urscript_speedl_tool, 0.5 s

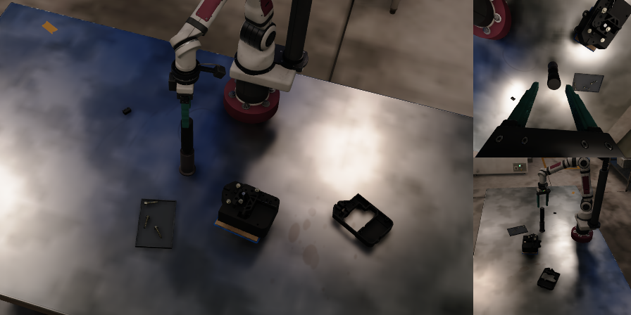R -59 1331 1136, 0 100 -1, -3 -1 -100, 56. Camera 1568, 4 80 60, 100 -5 0

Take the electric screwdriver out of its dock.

speedl(in_tool([0.002, 0.004, 0.064, 0.00, 0.00, 0.00]), a=5)
rq_move(122)
